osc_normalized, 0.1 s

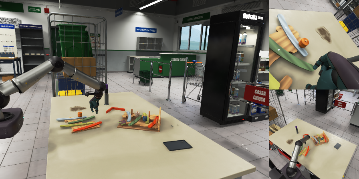R 612 288 73, 9 -6 -99, -33 94 -9, 28, tips 15 17 124, 15 76 125, 6 44 74, -10 40 66, -21 39 60. Base. Camera 364 -1121 573, 37 90 -22, 93 -38 3

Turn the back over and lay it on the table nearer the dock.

[-0.021, 0.043, -0.045, 0.014, 0.037, 0.082, 0.42, 0.000, 0.000, 0.000, 0.000, 0.000, 0.000, 0.000, 0.000, 0.000, 0.000, 0.000, 0.000, 0.000, 0.000, 0.000, 0.000, 0.000, 0.000]
